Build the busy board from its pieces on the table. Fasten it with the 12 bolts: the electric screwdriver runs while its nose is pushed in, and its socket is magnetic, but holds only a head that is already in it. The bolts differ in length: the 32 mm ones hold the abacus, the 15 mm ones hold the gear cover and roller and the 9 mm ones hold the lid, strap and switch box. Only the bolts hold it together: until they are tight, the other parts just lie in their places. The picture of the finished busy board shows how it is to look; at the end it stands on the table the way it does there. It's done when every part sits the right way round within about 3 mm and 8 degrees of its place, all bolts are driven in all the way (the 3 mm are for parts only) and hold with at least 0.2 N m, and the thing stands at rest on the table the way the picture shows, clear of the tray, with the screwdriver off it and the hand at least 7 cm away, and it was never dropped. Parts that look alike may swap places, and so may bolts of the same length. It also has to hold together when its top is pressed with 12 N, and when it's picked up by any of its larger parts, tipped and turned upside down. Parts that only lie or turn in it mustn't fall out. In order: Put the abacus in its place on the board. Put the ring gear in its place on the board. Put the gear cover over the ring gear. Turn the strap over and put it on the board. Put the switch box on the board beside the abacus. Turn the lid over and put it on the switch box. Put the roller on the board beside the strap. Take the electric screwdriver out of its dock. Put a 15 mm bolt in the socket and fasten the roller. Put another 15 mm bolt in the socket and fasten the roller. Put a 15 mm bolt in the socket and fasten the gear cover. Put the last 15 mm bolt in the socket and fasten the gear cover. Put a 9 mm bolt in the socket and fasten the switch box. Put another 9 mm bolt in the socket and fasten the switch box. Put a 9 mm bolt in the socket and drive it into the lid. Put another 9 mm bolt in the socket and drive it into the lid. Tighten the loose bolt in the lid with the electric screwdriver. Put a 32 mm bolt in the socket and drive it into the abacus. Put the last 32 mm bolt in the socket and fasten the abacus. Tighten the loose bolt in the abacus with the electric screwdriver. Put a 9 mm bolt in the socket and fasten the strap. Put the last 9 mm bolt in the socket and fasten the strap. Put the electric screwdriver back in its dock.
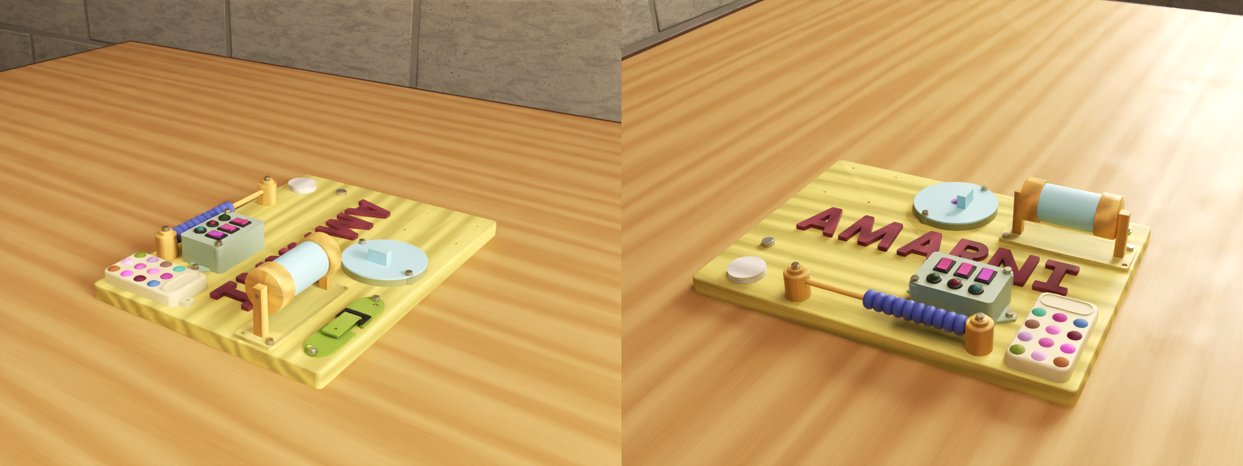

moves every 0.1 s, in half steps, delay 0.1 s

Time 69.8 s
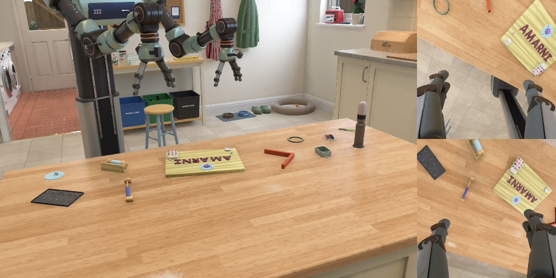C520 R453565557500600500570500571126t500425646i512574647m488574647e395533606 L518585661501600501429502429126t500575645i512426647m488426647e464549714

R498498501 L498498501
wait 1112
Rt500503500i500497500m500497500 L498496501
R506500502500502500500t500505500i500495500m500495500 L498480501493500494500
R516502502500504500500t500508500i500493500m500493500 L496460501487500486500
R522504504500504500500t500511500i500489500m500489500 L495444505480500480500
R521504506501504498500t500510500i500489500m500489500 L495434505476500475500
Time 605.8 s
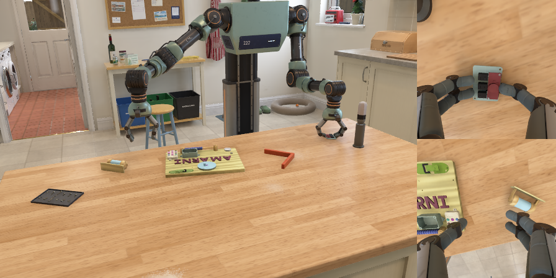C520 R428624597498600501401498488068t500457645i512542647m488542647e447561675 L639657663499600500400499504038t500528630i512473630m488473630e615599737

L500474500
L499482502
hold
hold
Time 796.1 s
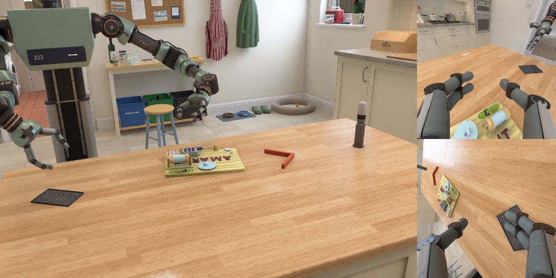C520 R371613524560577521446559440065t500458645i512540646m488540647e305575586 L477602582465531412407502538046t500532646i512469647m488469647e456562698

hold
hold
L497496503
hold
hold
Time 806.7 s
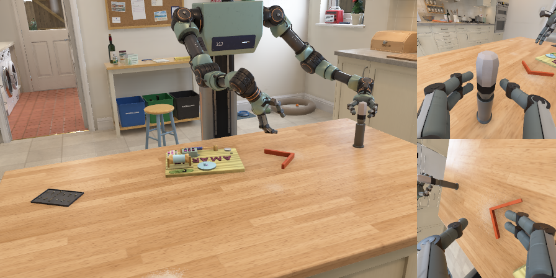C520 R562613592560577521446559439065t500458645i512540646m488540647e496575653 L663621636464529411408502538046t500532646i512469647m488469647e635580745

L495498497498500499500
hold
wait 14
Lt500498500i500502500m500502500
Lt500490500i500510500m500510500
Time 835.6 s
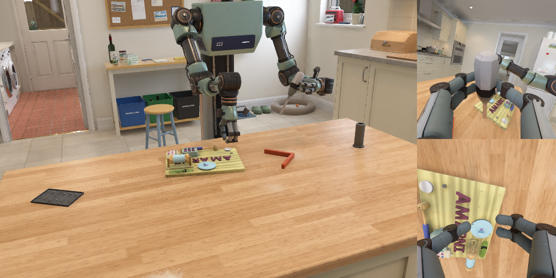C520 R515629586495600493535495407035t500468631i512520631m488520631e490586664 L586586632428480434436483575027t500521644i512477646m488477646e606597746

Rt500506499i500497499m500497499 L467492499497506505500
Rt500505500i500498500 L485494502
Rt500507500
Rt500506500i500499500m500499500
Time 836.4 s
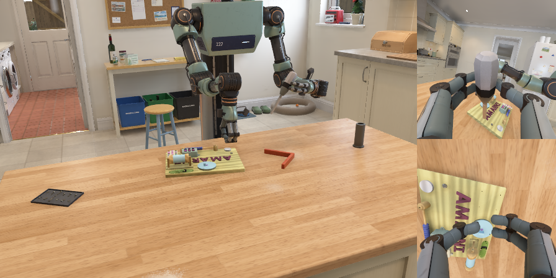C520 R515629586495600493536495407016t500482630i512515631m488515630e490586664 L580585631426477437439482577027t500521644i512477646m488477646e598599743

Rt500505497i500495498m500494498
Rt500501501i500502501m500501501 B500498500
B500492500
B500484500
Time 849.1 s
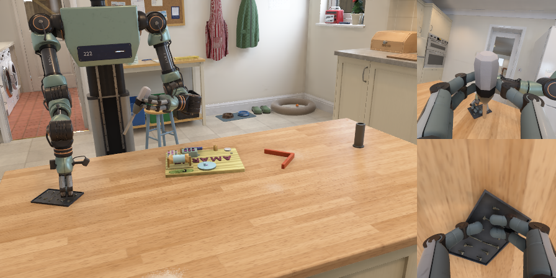C520 R371655536495600492535495407011t500485630i512513631m488513631e345586615 L435585580425477438440482578027t500521644i512477646m488477646e455599692

R499504502
R499504502
R499504502
R498504501
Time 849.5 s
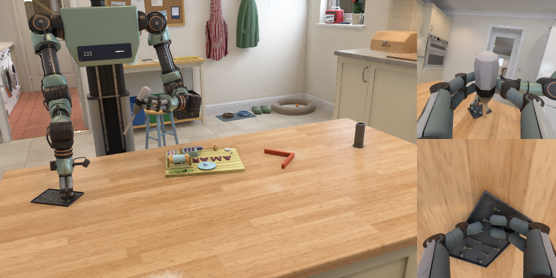C520 R371656536495600492535495407011t500485630i512513631m488513631e345586614 L435585580425477438440483578027t500521644i512477646m488477646e455599692

R499498502t500501500
hold
hold
hold
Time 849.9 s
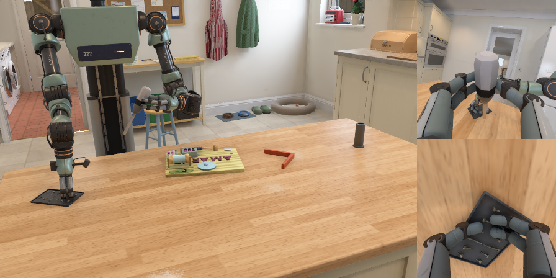C520 R371656536495600493535495407011t500486630i512513631m488513631e345586614 L435585580425477438440482578027t500521644i512477646m488477646e455599692

R497498503
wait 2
Rt500499500
Rt500505500i500495500m500495500
R499500502
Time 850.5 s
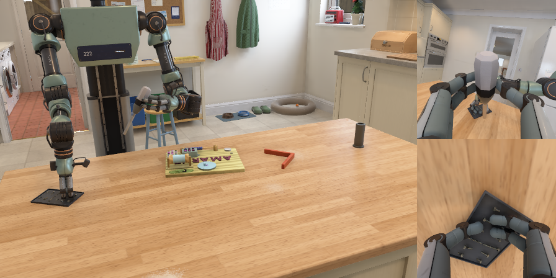C520 R371656536495600492535495407010t500486629i512513631m488513631e345586614 L435585580425477438440483578027t500521644i512477646m488477646e455599692

R499502502i500495500m500495500
Rt500504500i500495500m500495500
Rt500504500i500495500m500495500
hold
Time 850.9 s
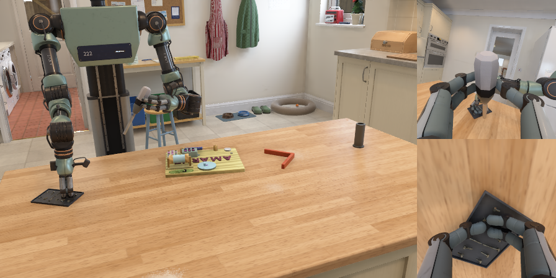C520 R371656536495600492535495407000t500491629i512508630m488508631e345586614 L435585581425477438440483578027t500521644i512477646m488477646e455599692

Rt500500499i500499500m500498499
Rt500502498i500498499m500497498
Rt500503498
Ri500497499m500497498
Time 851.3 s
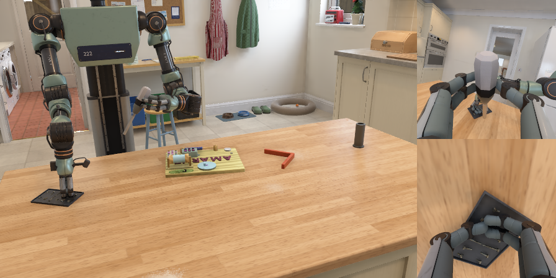C520 R371656536495600492535495407000t500493629i512504630m488504630e345586614 L435585580425477438440483578027t500521644i512477646m488477646e455599692

Rt500502499i500498500m500498499
hold
hold
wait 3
L499496502502496501500
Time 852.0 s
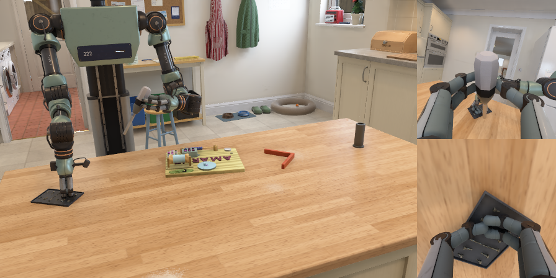C520 R371656536495600492535495407000t500494628i512504629m488503630e345586614 L435585580425477438440483578027t500521644i512477646m488477646e455599692

R498494501 L501496504505488503500
R498486501 L500496506509482505500
R498478501 L500496506511480505500
R503470505501502498500 L501496504509484505500
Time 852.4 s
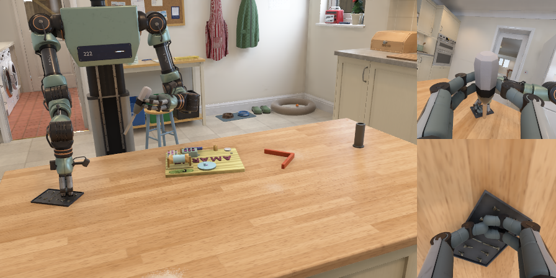C520 R371655536495600493535495407000t500494629i512503630m488503630e345586615 L436585581432479429433477571027t500521644i512477646m488477646e453599697

R515464514508508492500
R529460524517518482500 L499498502500496500500
R543462534526528474500 L499498502500498500500
R552466545532534467500
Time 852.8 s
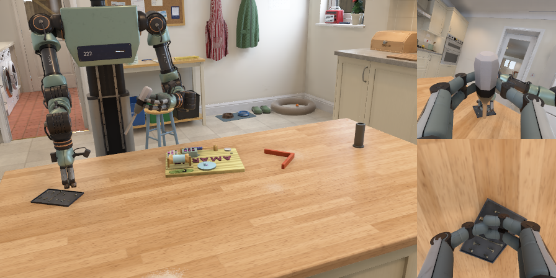C520 R376647540504600501526500403000t500494628i512503630m488503630e345586614 L436585581437480425429474566027t500521644i512477646m488477646e451599701

R555466550535536464500
R556466554535538464500
R555468556535538464500t500503499i500498499m500498499
R555468558535538462500t500503498
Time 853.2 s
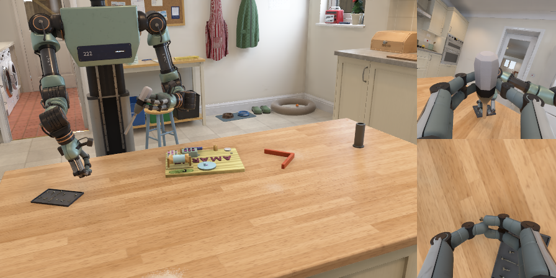C520 R388640551532592520501521402000t500494628i512503630m488503630e342587614 L436585581437480425429474566027t500521644i512477646m488477646e451599701

R555466558535538462500m500497499
R555468556535536464500t500503498 L498496501
R555470556535536464500
R549474548529532468500
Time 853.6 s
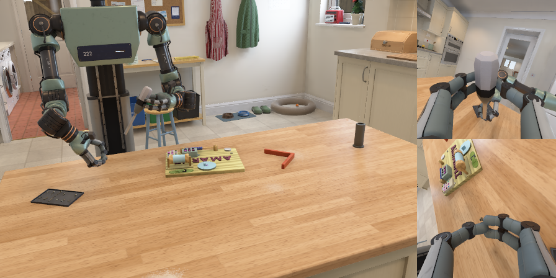C520 R401634563563573529484548414000t500495628i512503630m488503630e339592621 L436585581437480425429474566027t500521644i512477646m488477646e451599701

R536478536521522477500
R521484522512514485500
R508492510506506491500
hold
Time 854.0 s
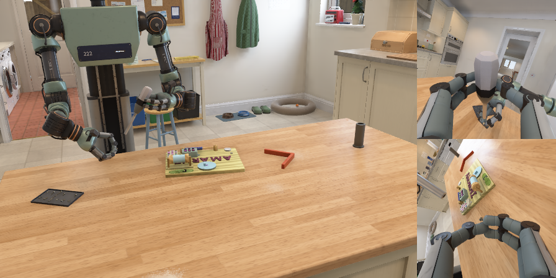C520 R408630570577558527480562424000t500495628i512503630m488503630e337595630 L436585581437480425430474566027t500521644i512477646m488477646e451599701

R498500501500500500500
hold
R499498502
hold
hold
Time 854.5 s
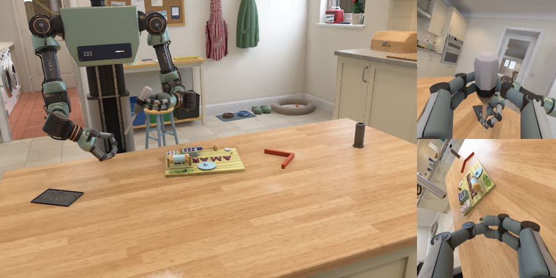C520 R408630570577558527480562424000t500495628i512503630m488503630e337595630 L436585581437480425429474566027t500521644i512477646m488477646e451599701

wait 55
L496500501496506499500
L492508498489516495500
L488512497483524493500
L487514494481528493500
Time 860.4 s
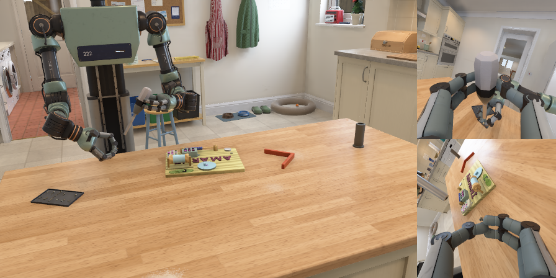C520 R408630570577558527480562424000t500495628i512503630m488503630e337595630 L435586581433479429433478571027t500521644i512477646m488477646e452599698

L485514494479530492500
L485514496479530492500
L484514498479528492500
L485512496479528492500
